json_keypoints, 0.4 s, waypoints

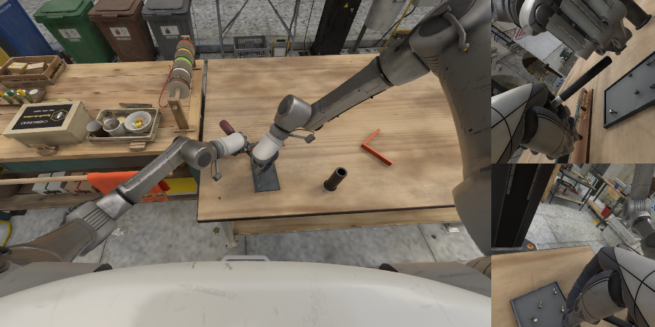R 477 -66 69, -1 -1 -100, -64 77 0, 0, tips 19 46 122, 19 56 124, 7 48 71, -11 45 63. L 591 10 36, 44 -20 -88, -41 82 -40, 0, tips 23 -68 112, 22 -45 68, 6 -43 69, -11 -41 63. Base. Head 0 58. Camera 125 0 683, 53 0 -85, 0 -100 0
{"right": {"points": [477.8, -65.4, 188.6, 483.5, -73.8, 68.7, 470.7, -58.4, 68.6], "thumb": [18.9, 45.8, 122.0], "index": [19.4, 56.2, 124.3], "middle": [7.2, 47.8, 71.0], "ring": [-10.7, 45.1, 63.1]}, "left": {"points": [538.2, 34.9, 141.3, 586.6, 18.6, 32.3, 594.8, 2.2, 40.2], "thumb": [23.5, -68.5, 112.5], "index": [22.3, -45.2, 68.4], "middle": [5.6, -43.4, 69.0], "ring": [-10.9, -40.6, 63.1]}, "base": [0.0, 0.0, 0.000], "head": [0.000, 1.013]}

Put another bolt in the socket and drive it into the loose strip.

{"right": {"points": [482.0, -66.9, 191.0, 486.7, -71.1, 70.7, 475.9, -54.3, 71.4], "thumb": [18.8, 50.2, 120.6], "index": [20.4, 51.5, 121.3], "middle": [7.2, 47.7, 70.6], "ring": [-10.8, 45.5, 62.7]}, "left": {"points": [538.0, 34.9, 142.2, 586.5, 19.0, 33.2, 594.7, 2.5, 41.0], "thumb": [24.4, -70.9, 110.8], "index": [22.1, -44.4, 68.3], "middle": [6.6, -46.4, 67.0], "ring": [-10.8, -41.8, 62.2]}, "base": [0.0, -0.1, 0.000]}
